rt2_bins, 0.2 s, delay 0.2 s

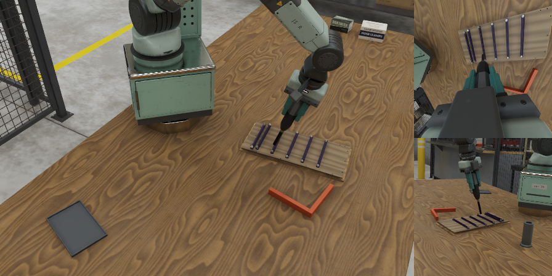R 290 299 175, -25 -13 -96, 60 76 -26, 30. Camera 1068 -148 809, -74 19 -65, 24 97 1

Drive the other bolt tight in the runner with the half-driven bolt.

0 97 140 129 135 116 128 255
